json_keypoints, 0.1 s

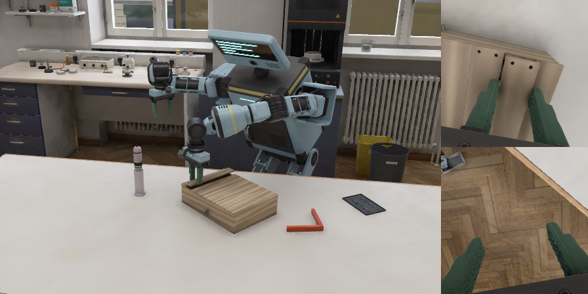R 398 -371 992, -1 0 -100, 98 -17 -1, 70. L 643 54 868, 2 -1 -100, -18 -98 1, 34. Base. Camera 1858 1143 1643, -73 -58 -37, -63 78 1
{"right": {"points": [398.5, -371.0, 1112.4, 353.2, -362.6, 992.7, 442.3, -378.4, 992.1]}, "left": {"points": [641.6, 55.0, 988.2, 638.6, 27.2, 868.5, 648.2, 80.1, 868.0]}, "base": [0.0, 0.0, 0.000]}

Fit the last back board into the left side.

{"right": {"points": [398.6, -370.7, 1112.5, 353.4, -362.3, 992.8, 442.4, -378.1, 992.3]}, "left": {"points": [641.4, 55.5, 987.3, 638.8, 30.0, 867.5, 647.6, 78.1, 867.1]}}
